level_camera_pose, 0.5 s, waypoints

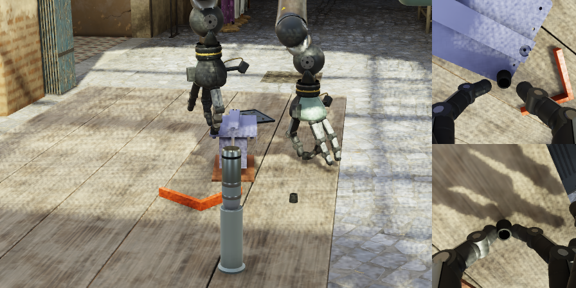R 222 535 1691, 0 100 0, 77 0 -64, 12, tips 0 -16 145, 23 77 145, 0 14 146, -23 84 143. L -11 423 1576, 5 100 2, 32 0 -95, 27, tips 0 23 145, 23 -103 129, 0 -22 147, -23 -103 129. Camera 568, 0 29 96, 100 1 0
R556634673500600500577500436012t500500500i500500500m500500500r500500500 L497606644505600502532500405027t500500500i500500500m500500500r500500500

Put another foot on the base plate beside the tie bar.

R544620676500600500600500500000t500508496m500488495r500505496 L509599635504600501512501401034t500503500m500497500
